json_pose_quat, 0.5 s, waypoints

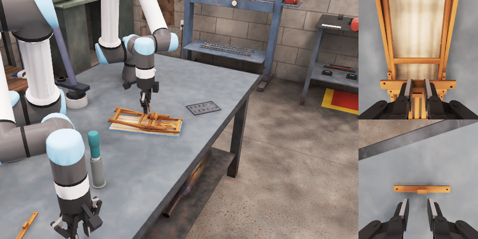R 601 -647 80, 0 1 -100, -29 -96 -1, 28. L 404 -5 92, 0 1 -100, -34 94 1, 17. Camera 1077 -1069 772, -38 78 -51, 89 45 3
{"right": {"position": [0.601, -0.647, 0.080], "rotation": [0.004, -0.989, 0.145, 0.003], "gripper": 0.028}, "left": {"position": [0.404, -0.005, 0.092], "rotation": [0.003, -0.172, 0.985, 0.006], "gripper": 0.017}}

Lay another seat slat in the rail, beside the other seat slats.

{"right": {"position": [0.600, -0.655, 0.054], "rotation": [0.000, -0.989, 0.150, 0.001]}, "left": {"position": [0.404, -0.006, 0.074], "rotation": [0.004, -0.173, 0.985, 0.002], "gripper": 0.000}}
